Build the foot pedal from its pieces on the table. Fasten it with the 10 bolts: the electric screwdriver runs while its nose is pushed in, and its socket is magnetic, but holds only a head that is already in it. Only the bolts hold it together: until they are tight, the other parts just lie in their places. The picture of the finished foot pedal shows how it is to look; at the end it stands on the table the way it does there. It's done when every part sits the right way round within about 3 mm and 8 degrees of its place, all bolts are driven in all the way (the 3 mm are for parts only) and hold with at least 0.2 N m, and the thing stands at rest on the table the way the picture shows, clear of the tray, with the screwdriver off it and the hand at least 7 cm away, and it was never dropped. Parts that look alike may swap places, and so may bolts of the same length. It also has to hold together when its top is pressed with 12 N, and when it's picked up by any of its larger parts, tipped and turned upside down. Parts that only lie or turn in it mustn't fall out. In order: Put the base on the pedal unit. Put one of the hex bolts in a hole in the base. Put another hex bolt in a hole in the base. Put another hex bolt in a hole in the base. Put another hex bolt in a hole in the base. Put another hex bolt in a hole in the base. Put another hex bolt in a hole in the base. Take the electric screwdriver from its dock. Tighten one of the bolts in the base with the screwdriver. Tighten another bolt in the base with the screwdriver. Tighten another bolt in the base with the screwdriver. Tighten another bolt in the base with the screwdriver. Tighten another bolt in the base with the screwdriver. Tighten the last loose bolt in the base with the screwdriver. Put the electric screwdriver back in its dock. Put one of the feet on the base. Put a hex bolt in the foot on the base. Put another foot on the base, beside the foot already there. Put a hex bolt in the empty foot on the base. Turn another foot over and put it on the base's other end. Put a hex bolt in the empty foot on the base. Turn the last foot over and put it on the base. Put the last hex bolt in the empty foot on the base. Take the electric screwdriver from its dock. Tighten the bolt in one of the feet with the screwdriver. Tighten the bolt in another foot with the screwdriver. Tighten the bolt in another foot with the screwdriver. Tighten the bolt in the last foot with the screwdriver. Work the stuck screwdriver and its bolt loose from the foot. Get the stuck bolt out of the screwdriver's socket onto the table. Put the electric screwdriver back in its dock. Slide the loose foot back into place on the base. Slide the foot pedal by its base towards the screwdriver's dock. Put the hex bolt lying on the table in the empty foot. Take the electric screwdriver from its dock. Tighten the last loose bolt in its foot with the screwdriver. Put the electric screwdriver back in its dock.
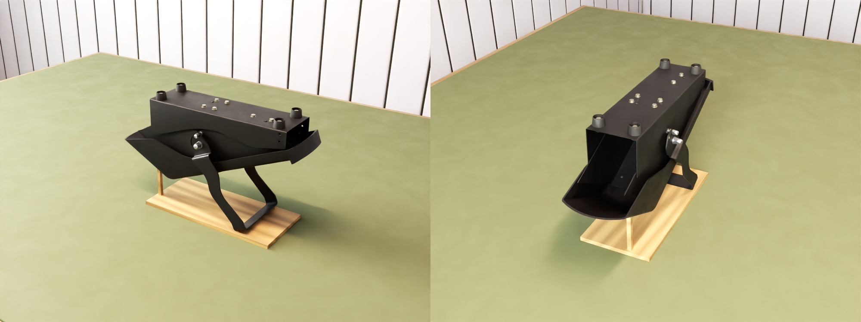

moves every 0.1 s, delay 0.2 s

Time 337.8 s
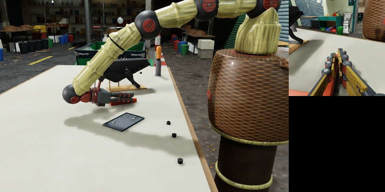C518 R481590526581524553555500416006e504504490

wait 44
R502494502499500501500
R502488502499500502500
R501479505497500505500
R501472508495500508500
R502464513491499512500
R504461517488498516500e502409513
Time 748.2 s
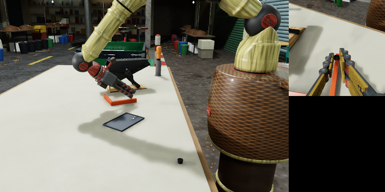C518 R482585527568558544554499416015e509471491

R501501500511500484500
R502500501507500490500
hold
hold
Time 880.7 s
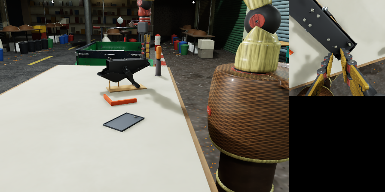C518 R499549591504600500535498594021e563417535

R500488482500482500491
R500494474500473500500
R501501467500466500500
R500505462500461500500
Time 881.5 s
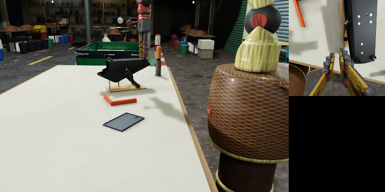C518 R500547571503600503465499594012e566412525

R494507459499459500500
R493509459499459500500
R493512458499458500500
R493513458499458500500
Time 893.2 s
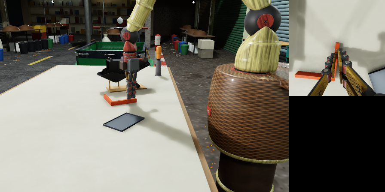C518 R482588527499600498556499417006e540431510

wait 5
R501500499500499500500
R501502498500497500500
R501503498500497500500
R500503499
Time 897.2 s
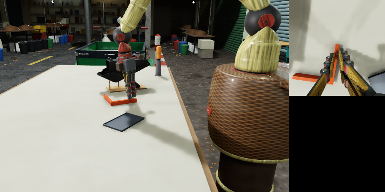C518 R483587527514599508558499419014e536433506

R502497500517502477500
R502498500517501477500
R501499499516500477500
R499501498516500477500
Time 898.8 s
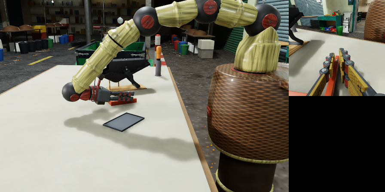C518 R481588526581525553554500416013e503501487

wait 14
R502500501
R502502501
R502502501
R501501501
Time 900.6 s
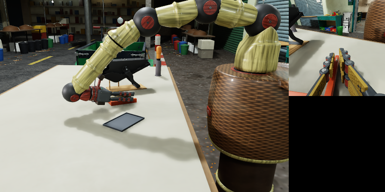C518 R481589526581525553554500416013e503502488

R501500501
R501500501
hold
R501499500500500500487
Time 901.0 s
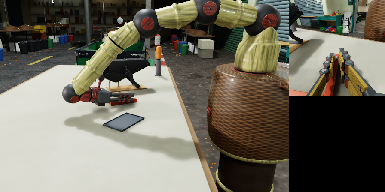C518 R481590526581525553554500416013e503503488

hold
hold
hold
hold
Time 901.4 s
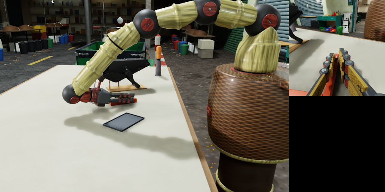C518 R481590526581525553554500416013e503504487

hold
hold
hold
hold
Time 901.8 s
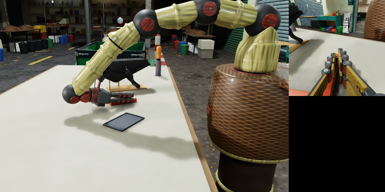C518 R481590526581525553554500416006e503503487

hold
hold
hold
hold
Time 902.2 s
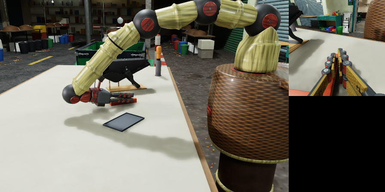C518 R481590526581525553554500416006e503503487

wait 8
R502496501
R502491502499500501500
R502483504498500503500
R502475507495500506500
R502468511492499511500
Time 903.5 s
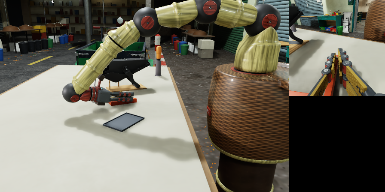C518 R481588526581526553555500416006e503502488

R503462515489499516500e509424512
R505459518486498519500
R506456520484497520500e524406518
R509457521482495520500
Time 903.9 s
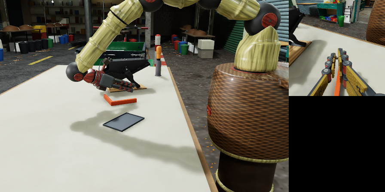C518 R482576530575543550556499417006e506479490

R509453523482493520500
R510454525481492520500
R511453528480490519500
R511454532479488518500
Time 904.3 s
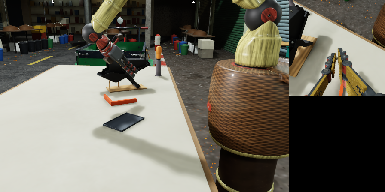C518 R485560539555573542564496423006e520440498

R514462538478485517500e560454527
R515470546478483515500
R519482554479481512500
R518488560480479510500
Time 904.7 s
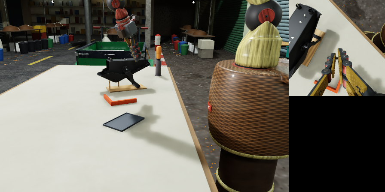C518 R490545552527593524578493437006e546414507

R519496563482476507500
R517499562485475505500
R515501554489477503500
R513503543493481502500
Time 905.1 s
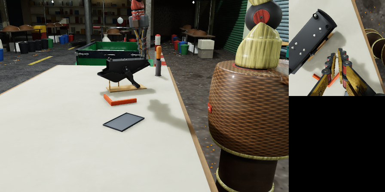C518 R496542575511599502593490465006e560408522

R509504527496487501500
R505504514499492500500
R502502504
hold
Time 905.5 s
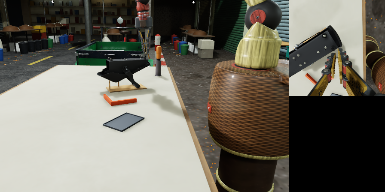C518 R500544591509599494599490489006e562412535

R501498499500500500500
hold
hold
hold
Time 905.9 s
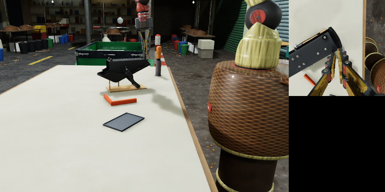C518 R501544591510599495599490491006e561413536

hold
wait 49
R500499501
R498501504
R497503507
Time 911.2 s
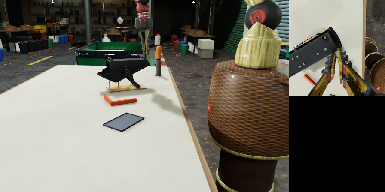C518 R501544591510599494599490490006e561413536

R496504508
R497505506
R500504502
R501502500
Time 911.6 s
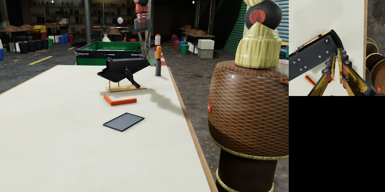C518 R499546594510599494599490490006e559416538

hold
hold
hold
hold
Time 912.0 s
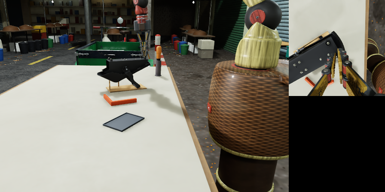C518 R499548595510599494599490490006e559417539

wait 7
R501499499
hold
R501500499
hold
hold
R501499499
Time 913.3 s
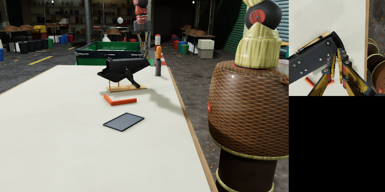C518 R499548595510599494599490490006e559417539

hold
R501500499
hold
R501498499
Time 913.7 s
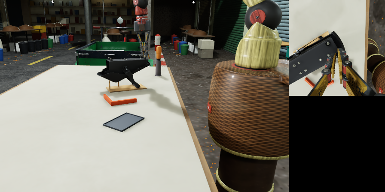C518 R499548595510599494599490490006e558417539

hold
hold
hold
hold
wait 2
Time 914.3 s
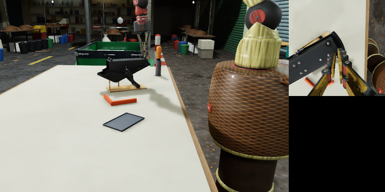C518 R499548595510599494599490490006e558417539

hold
hold
hold
R502499498
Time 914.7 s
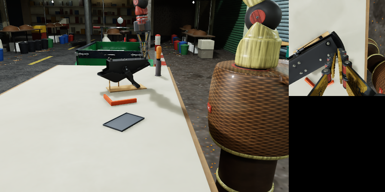C518 R499548595510599494599490490006e558417539

R503499498
R503499499
R501499501
hold
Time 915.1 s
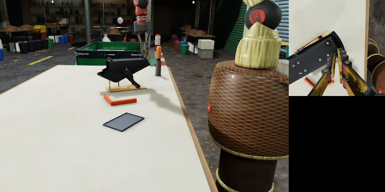C518 R499549595510599494599490490006e559417539

R499499500
R499499499
R499499498
R500499497
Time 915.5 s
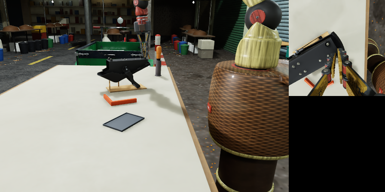C518 R499549595510599494599490490006e558417539

R501499497
R502499497
R503499498
R503499499
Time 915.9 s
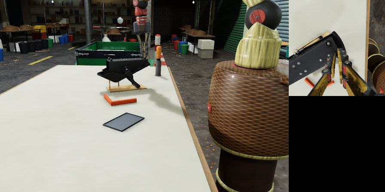C518 R498549595510599494599490490006e558417539

hold
R501500500
hold
R500500500
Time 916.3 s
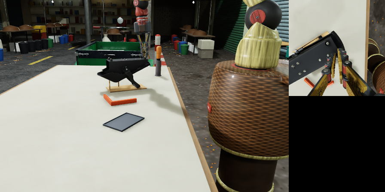C518 R499550595509599494599490490006e558417539

R500499500
hold
hold
hold
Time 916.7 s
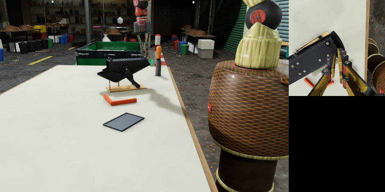C518 R499550595510599494599490490006e558418540

hold
hold
hold
hold
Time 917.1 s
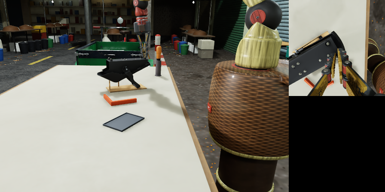C518 R499550595510599494599490490006e558418540

hold
hold
hold
hold
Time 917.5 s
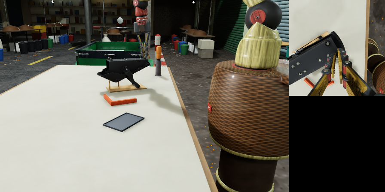C518 R499550595510599494599490490006e558418540

hold
hold
hold
hold
hold
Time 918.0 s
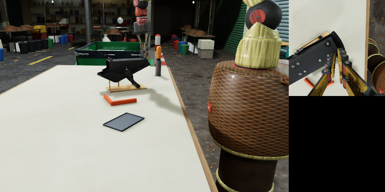C518 R499550595510599494599490490006e558418540

hold
hold
hold
hold
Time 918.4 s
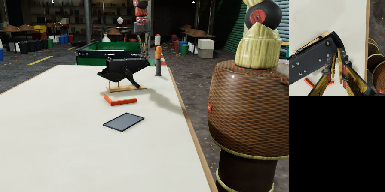C518 R499550595510599494599490490006e558418540

hold
hold
hold
hold
hold
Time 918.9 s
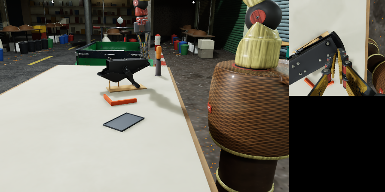C518 R499550595510599494599490490006e558418540

hold
hold
R501499499
hold
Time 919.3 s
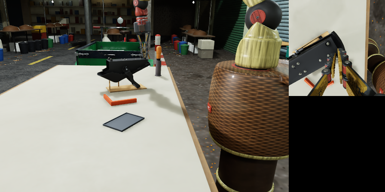C518 R499550595510599494599490490006e558418540

hold
hold
hold
hold
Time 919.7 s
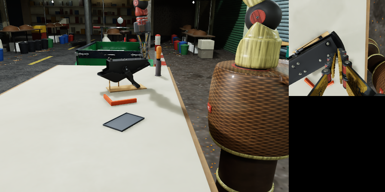C518 R499550595510599494599490490006e558418540

hold
hold
hold
hold
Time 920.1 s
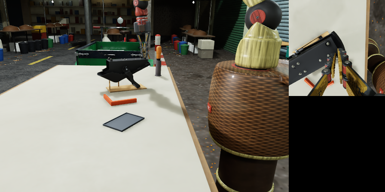C518 R499550595510599494599490490006e558418540

hold
hold
hold
hold
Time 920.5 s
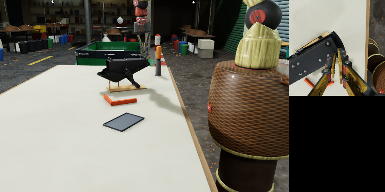C518 R499550595510599494599490490006e558418539

hold
hold
hold
hold
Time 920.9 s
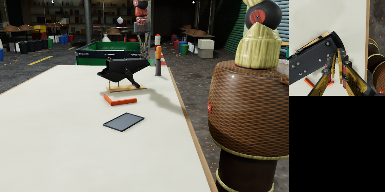C518 R499550595510599494599490490006e558418539

hold
hold
hold
hold
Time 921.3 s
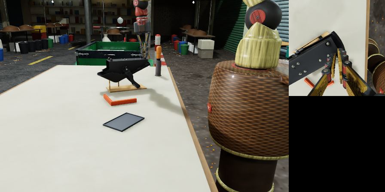C518 R499550595510599494599490490006e558418539

hold
hold
R500498499
hold
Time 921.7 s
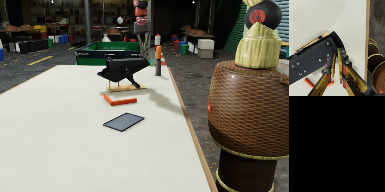C518 R499550595510599494599490490006e558418539

R500497499500500500514
R501498499500500500505
R501498499
hold
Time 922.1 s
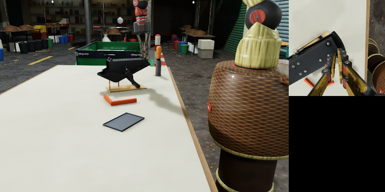C518 R498549595510599494599490490006e558418539

hold
R501497499
R501494499
R501485499
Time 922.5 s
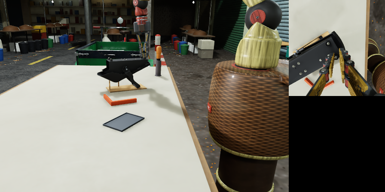C518 R499549595510599494599490490010e558418539

R502478498
R502473498
R502473498
R501480499
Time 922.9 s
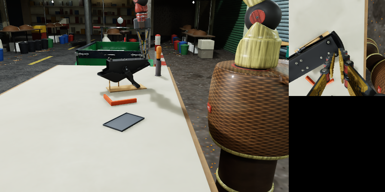C518 R499544595510599494599490490011e559416538

hold
hold
hold
hold
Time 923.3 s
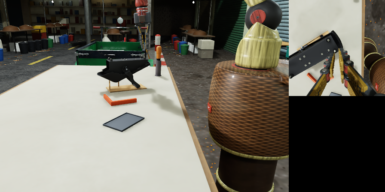C518 R499538595510599494599490490011e562413536

B500499500
B500494500
B500486500
B500476500
